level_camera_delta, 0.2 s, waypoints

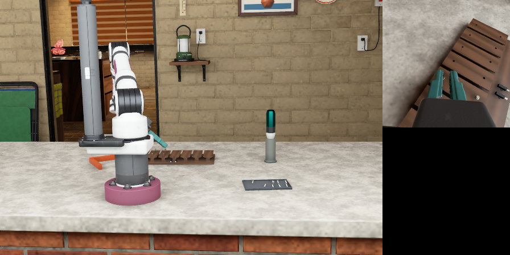R -121 433 1988, 69 68 24, 37 -6 -93, 10. Camera 487, 0 18 98, 100 2 0

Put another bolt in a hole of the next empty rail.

R549484448472496508500
